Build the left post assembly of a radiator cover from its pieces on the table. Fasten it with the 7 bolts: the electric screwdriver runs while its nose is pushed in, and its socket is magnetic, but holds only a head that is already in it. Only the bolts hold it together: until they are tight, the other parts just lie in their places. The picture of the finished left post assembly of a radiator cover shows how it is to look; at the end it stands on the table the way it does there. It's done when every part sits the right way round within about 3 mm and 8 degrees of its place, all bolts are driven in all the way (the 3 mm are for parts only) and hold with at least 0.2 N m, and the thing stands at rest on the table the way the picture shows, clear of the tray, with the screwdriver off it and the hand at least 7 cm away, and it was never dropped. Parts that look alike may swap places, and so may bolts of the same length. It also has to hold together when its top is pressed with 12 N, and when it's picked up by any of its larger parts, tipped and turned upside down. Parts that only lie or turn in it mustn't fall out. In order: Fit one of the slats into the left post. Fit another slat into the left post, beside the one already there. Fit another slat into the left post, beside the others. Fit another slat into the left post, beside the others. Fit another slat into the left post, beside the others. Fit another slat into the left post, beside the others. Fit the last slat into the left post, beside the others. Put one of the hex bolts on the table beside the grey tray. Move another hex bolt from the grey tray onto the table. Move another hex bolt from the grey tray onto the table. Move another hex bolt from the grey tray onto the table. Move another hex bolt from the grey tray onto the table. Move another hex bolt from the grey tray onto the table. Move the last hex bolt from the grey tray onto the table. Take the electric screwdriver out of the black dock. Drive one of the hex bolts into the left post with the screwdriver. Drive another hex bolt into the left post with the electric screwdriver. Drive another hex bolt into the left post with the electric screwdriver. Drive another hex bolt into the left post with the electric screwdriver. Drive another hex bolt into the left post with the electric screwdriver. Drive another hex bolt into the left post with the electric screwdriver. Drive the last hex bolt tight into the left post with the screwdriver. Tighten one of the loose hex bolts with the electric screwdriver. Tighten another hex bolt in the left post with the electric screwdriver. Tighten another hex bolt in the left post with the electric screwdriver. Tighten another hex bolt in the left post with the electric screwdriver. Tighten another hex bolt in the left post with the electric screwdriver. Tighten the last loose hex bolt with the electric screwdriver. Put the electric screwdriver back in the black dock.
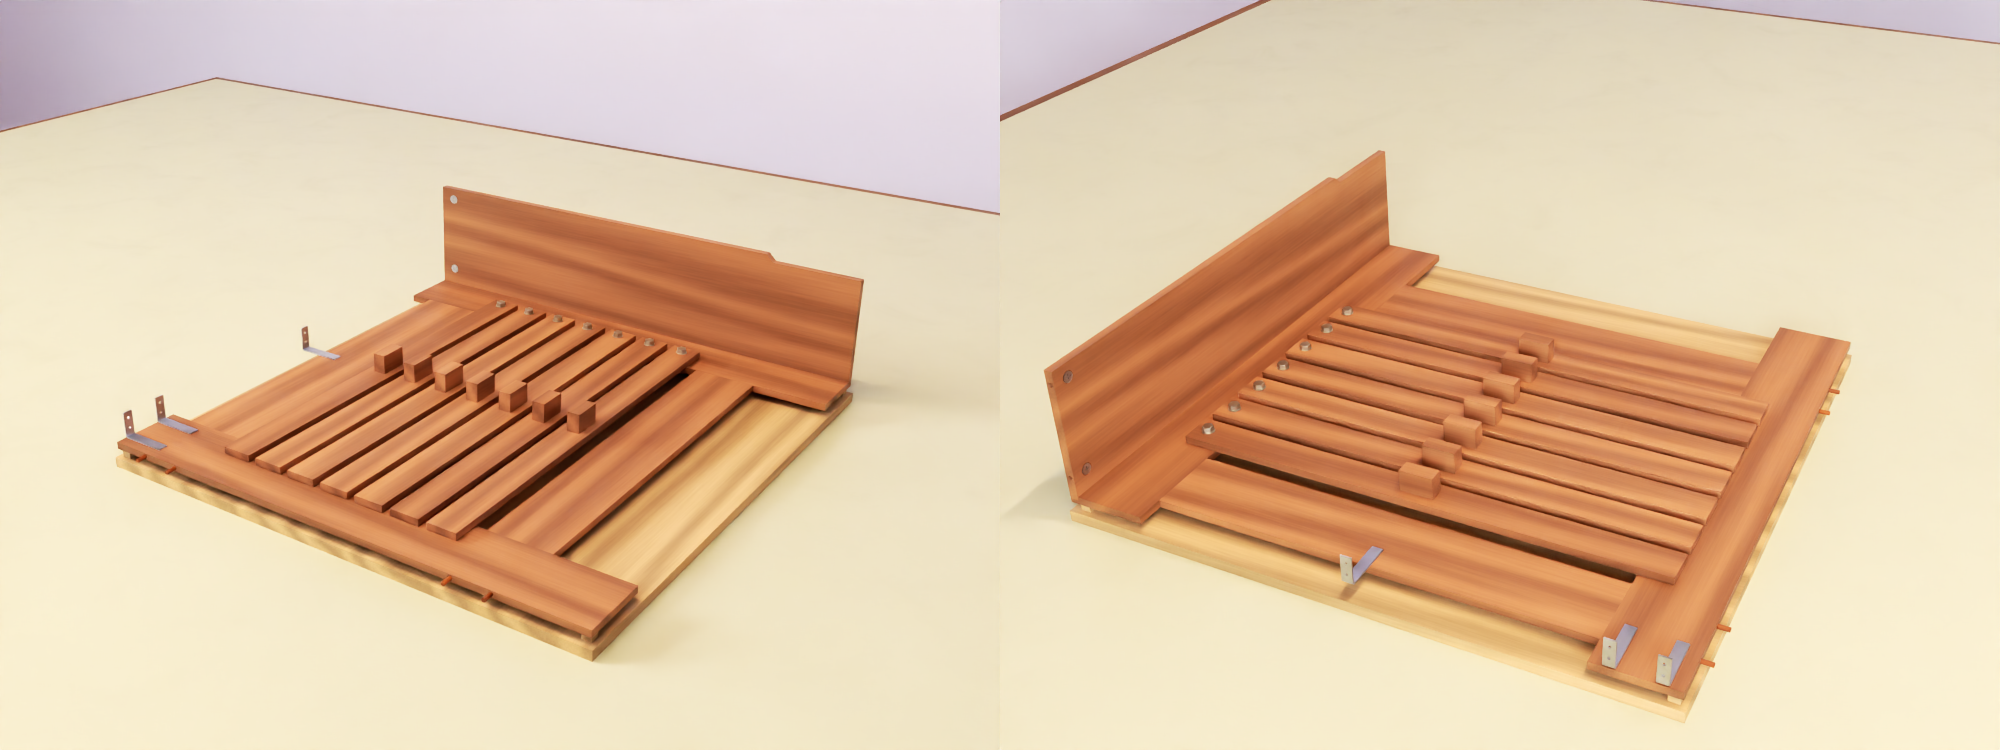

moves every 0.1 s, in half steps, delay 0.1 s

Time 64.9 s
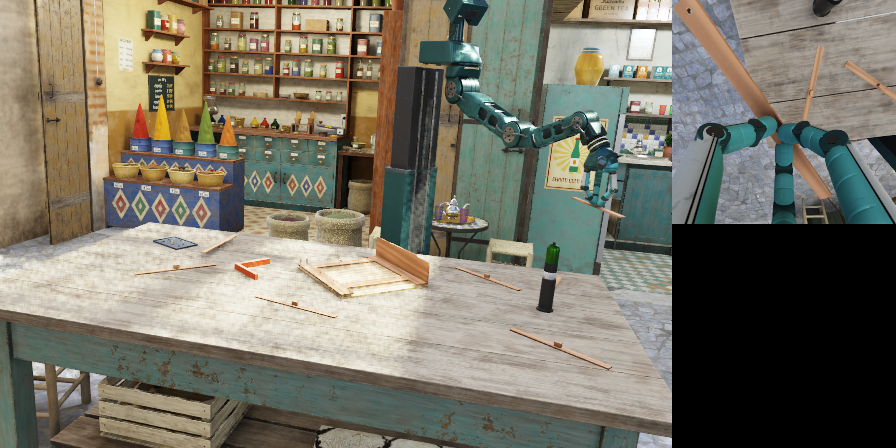C513 R704572684501600500435500576007t500483652i502501649m486508651e659530755

R494500494t499510495i498497498m510488493 B456496579
R491500492t499510495i498497498m510488493 B457497576
R491500488t499510495i498497498m510488493 B459497573
R487500484500502500500t499510495i498497498m510488493 B461497570
R488500486500504500500i498497498m510488493 B463497567
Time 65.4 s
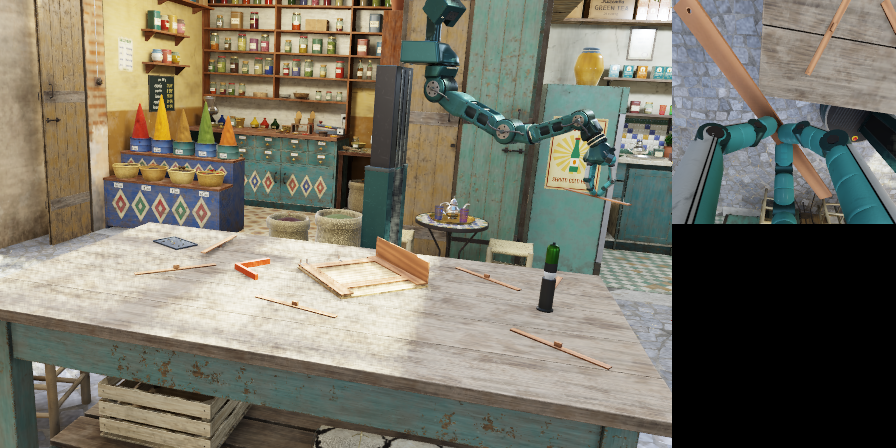C513 R720573725501600500418500557007t500483651i502501649m486508651e658530780

R486500483500504500500t499510496i498497499m510488494 B465497561
R483500477500504500500t499510496i498497499m509488494 B469498555
R483500471500504500500t499510496i498497499m510488493 B473498548
R482502464502506499500t499511495i498497498m510488493 B476498542
R485502467502506499500t499511495i498497498m510488493 B479498537
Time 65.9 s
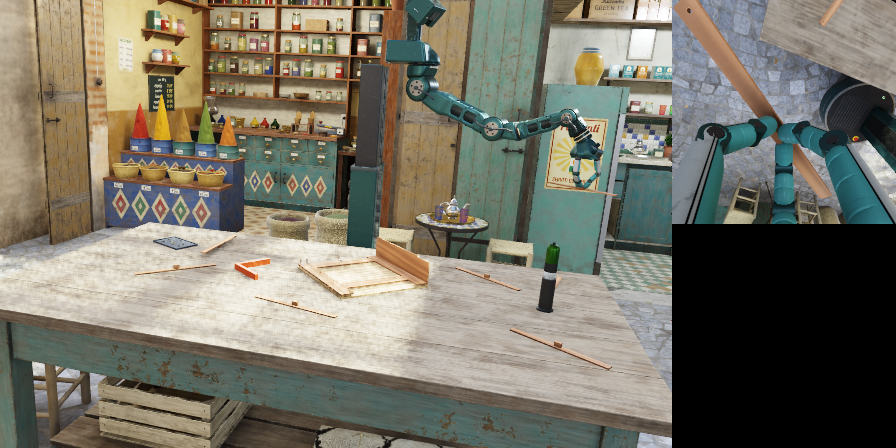C513 R722572761501600500408501539007t500483652i502501649m486508651e650530803

R485502467500506500500t499510495i498497498m510488493 B483499529
R483500466500506500500t499510495i498497498m510488493 B488499522
R483500464500506500500t499510495i498497498m510488493 B492499516
R486502465500506500500t499510495i498497498m510488493 B496499510
R487502466500506500500t499510495i498497498m510488493 B496499502
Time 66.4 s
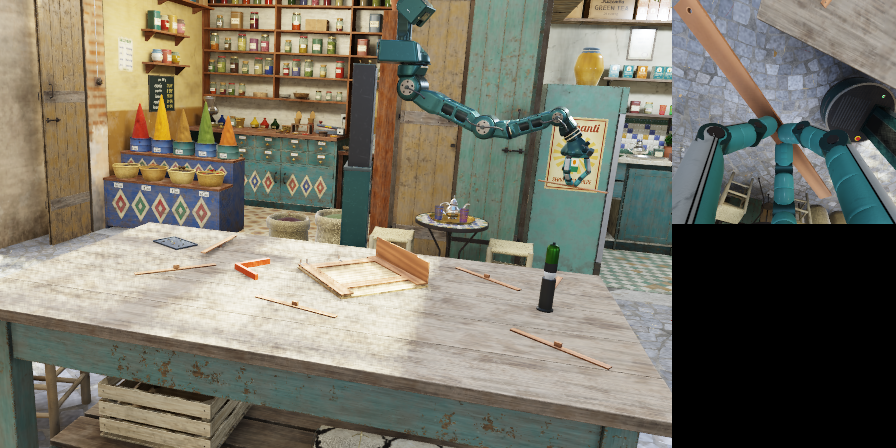C513 R717572767501600501407501536007t500483652i502501649m486508651e645529806

R483502462500506500500t499510495i498497498m510488493 B492499493
R475500459500508500500t499510495i498497498m510488493 B484499482
R465496450500510500500t499510495i498497498m510488493 B474500469
R457492444500510500500t499510495i498497499m510488493 B465501456
R451492440499510498500t499510495i498497499m510488493 B457502446
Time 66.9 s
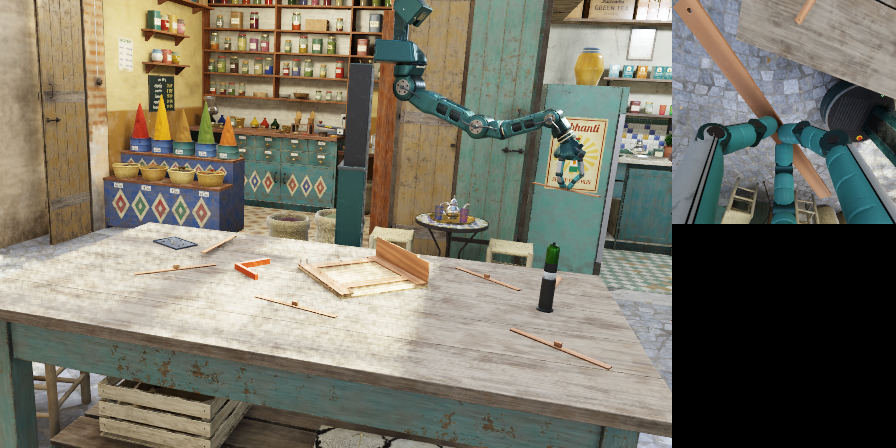C513 R704573752500600501411500545007t500483652i502501649m486508651e634528799

R454496446499510498500i498497499m510488493 B450502438
R461500458500510500500t499510495i498497498m510488492 B444503432
R468498469500508500500t499510495i498497498m510488492 B440505425
R470496475499506498500t499510495i498497498m510488493 B435506421
R473496481499504498500t499510495i498497498m509488493 B431506420
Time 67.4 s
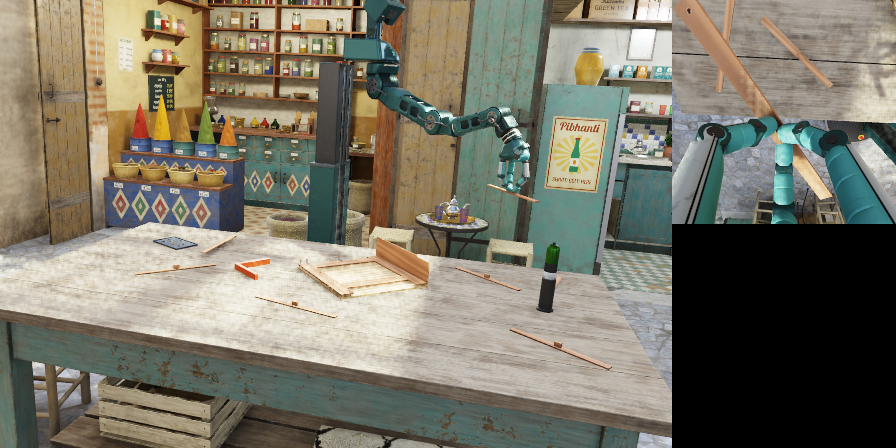C513 R632573714501600501431500572007t500483652i502501649m486508651e577525781

R482498493t499510495i498497498m509488493 B430506421
R490496499500502500500t499510495i498497498m509488493 B429507419
Rt499510495i498497498m509488493 B429507421
R507498505499500502500t499510496i498497499m509488494 B431506426
R518500509499498502500t499510496i498497499m509488494 B435506431
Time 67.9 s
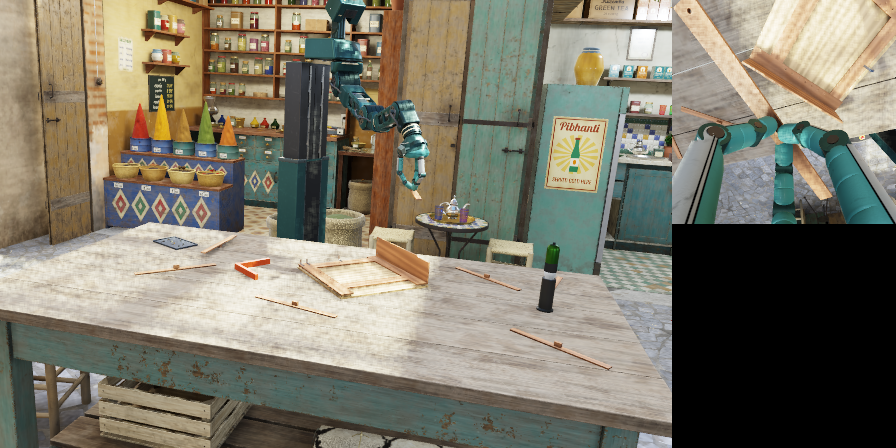C513 R548572705501600500457500590007t500483652i502501649m486508651e519525786

R527500510499496502500t499510495i498497498m509488493 B439505435
R531502510500496500500t499511494i498497498m510488493 B444505442
R539502510500494500500t499511494i498497498m510488493 B450504449
R542500509500494500500t499509495i498497498m509488493 B457504456
R548500507500494500500t499509496i498497499m509488494 B465503466
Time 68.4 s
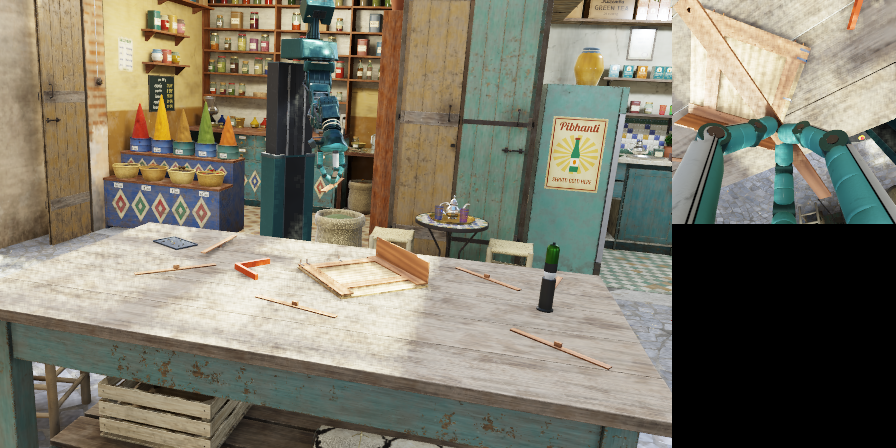C513 R496572717501600500474501596006t500484651i502501649m486508651e486526799

R552502506500492500500t499509495i498497498m510488493 B474502476
R561504505501490502500t499510495i498497498m510488493 B483502486
R560504506501492502500t499511495i498497498m510488493 B492502493
R551502503500494500500t499510495i498497498m510488493 B502502494
Rt499510495i498497498m510488493 B512502484
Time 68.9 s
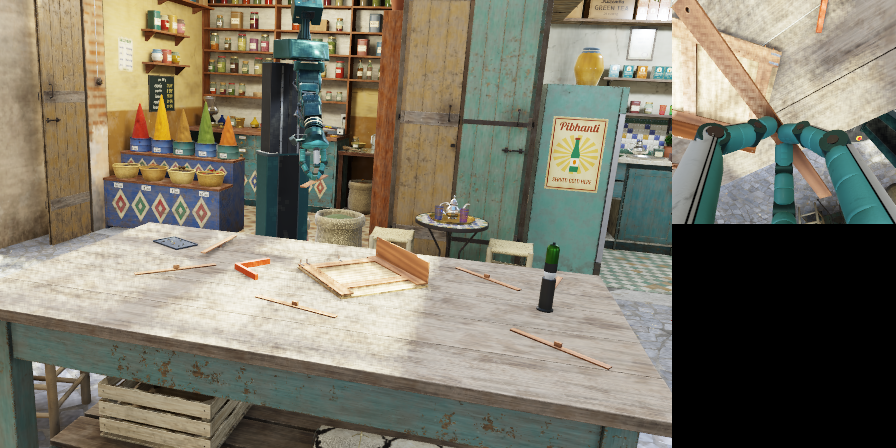C513 R487572728501600500475501597006t500483651i502501649m486508651e479529809

R485502495502502500500t499510495i498497498m510488493 B523501467
R441504487502510500500t499510495i498497498m510488493 B533500449
R417504486500514500500t499510496i498497499m510488494 B542499435
R418504491500512500500t499510496i498497499m510488493 B549497426
R432502498500510500500t499510495i498497498m510488493 B554496418
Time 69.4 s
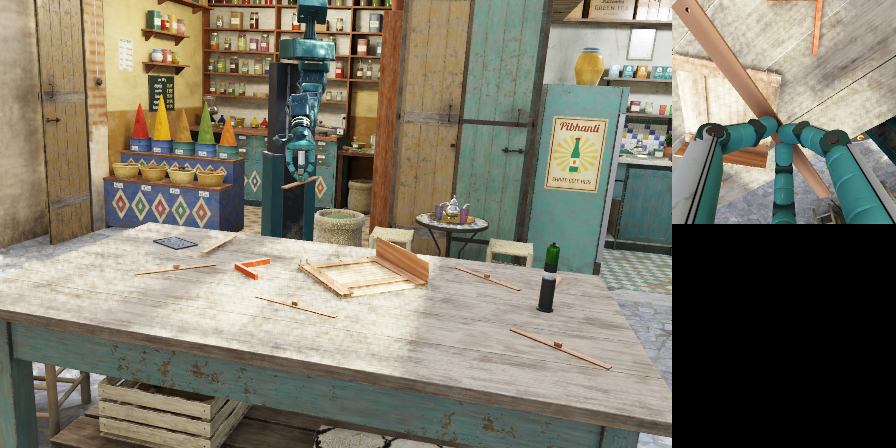C513 R469572715501600499489501599007t500483651i502501649m486508651e471528797

R448500504500508500500t499510495i498497498m510488493 B558495415
R466500506500506500500t499510495i498497498m510488493 B561495414
R480500503500504500500t499509495i498497498m509488493 B561494416
R494502499t499509495i498497498m510488493 B558494419
R506502497500498500500t499510495i498497498m510488493 B554494426
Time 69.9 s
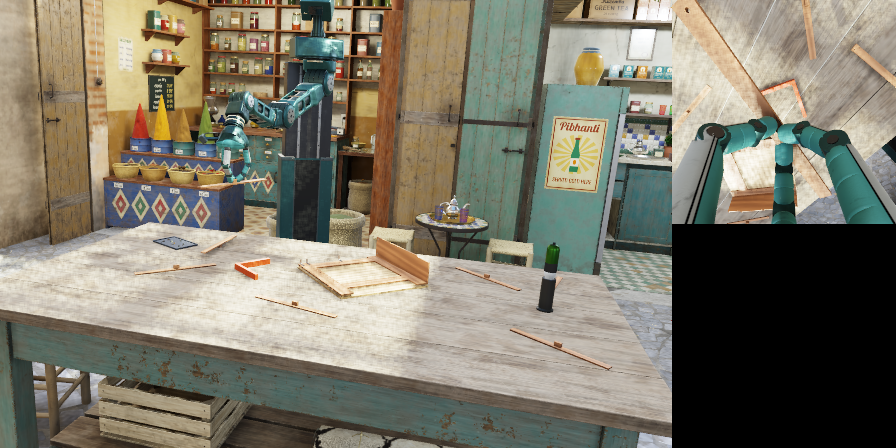C513 R418572696501600499524501597006t500483651i502501649m486508651e449526773

R523500491500494500500t499510495i498497498m509488493 B548495437
R537496485500492500500t499510495i498497498m509488493 B540496449
R549496477500492500500t499510496i498497499m510488493 B531497462
R558496472498490501500t499510496i498497499m509488494 B520497476
R565496469498488501500t499510496i498497499m509488494 B510498490
